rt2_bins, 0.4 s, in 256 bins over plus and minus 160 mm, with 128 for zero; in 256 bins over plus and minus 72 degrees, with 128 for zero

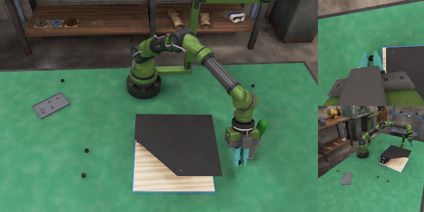R 553 298 177, 41 3 -91, 6 -100 0, 16. Camera 1041 -29 1005, -67 7 -74, 8 100 3

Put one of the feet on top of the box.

0 143 82 118 128 128 108 255
